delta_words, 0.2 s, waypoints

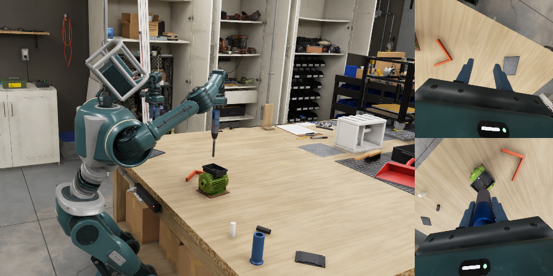R 64 447 1821, 1 100 0, -16 0 99, 35. L -252 506 2080, 0 100 1, -63 -1 78, 45. Base. Camera 795, 2 28 96, 100 -6 0

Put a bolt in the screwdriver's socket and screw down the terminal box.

R up 2 close 35 L right 0 B500505500
